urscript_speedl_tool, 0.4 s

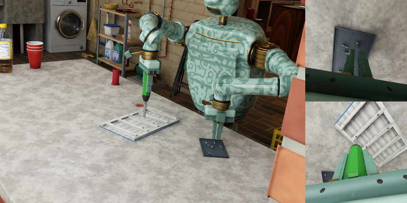R 18 461 1443, 0 100 1, -34 -1 94, 31. L 305 614 1368, 0 100 -1, 100 0 -1, 9. Base. Camera 1415, 3 34 94, 100 -9 0

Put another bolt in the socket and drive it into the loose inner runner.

speedl(in_tool([0.000, 0.000, 0.000, 0.00, 0.00, 0.00]), a=5) # right
rq_move(207) # right
speedl(in_tool([0.007, 0.000, 0.046, 0.00, 0.00, -0.12]), a=5) # left
rq_move(234) # left
set_base([0.000, 0.000, 0.000])
